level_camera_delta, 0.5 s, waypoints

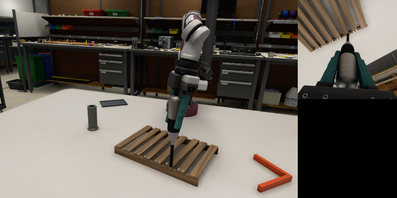R 78 247 563, -18 98 -9, 45 0 -89, 36. Camera 428, 1 31 95, 100 -3 0

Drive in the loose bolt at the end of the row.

R501499499501458499490
